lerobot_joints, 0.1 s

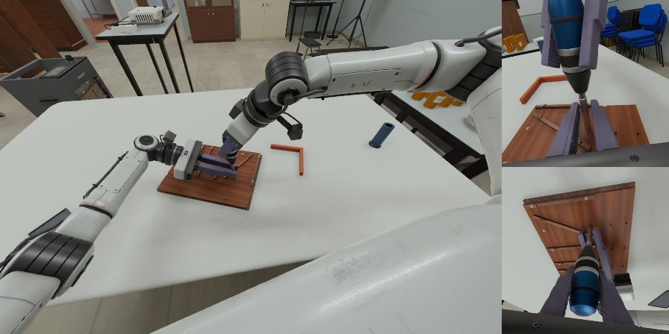R joints 103 46 -100 119 -102 58 -142, 492 -81 159, 42 36 -84, -65 76 0, 37. L joints 53 7 -47 49 109 -85 91, 482 -89 65, -36 -87 -34, -92 39 -1, 20. Torso joints 287. Base. Head -20 50. Camera 142 -26 491, 60 -22 -77, -34 -94 0
{"right_j1.pos": 102.6, "right_j2.pos": 46.3, "right_j3.pos": -99.8, "right_j4.pos": 119.3, "right_j5.pos": -102.5, "right_j6.pos": 57.5, "right_j7.pos": -142.1, "right_grip.pos": 29, "left_j1.pos": 53.0, "left_j2.pos": 6.9, "left_j3.pos": -46.8, "left_j4.pos": 49.1, "left_j5.pos": 109.0, "left_j6.pos": -84.6, "left_j7.pos": 90.6, "left_grip.pos": 15, "t1.pos": 286.6, "forward.pos": 0.0, "left.pos": 0.0, "turn_left.pos": 0.0, "pan.pos": -19.9, "tilt.pos": 50.1}

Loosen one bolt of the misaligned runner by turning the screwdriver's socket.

{"right_j1.pos": 102.4, "right_j2.pos": 46.4, "right_j3.pos": -99.8, "right_j4.pos": 119.4, "right_j5.pos": -102.6, "right_j6.pos": 57.2, "right_j7.pos": -142.1, "right_grip.pos": 21, "left_j1.pos": 52.9, "left_j2.pos": 6.8, "left_j3.pos": -46.8, "left_j4.pos": 49.1, "left_j5.pos": 109.0, "left_j6.pos": -84.6, "left_j7.pos": 90.5, "left_grip.pos": 0, "t1.pos": 286.5, "forward.pos": 0.0, "left.pos": 0.1, "turn_left.pos": 0.0, "pan.pos": -19.9, "tilt.pos": 50.1}
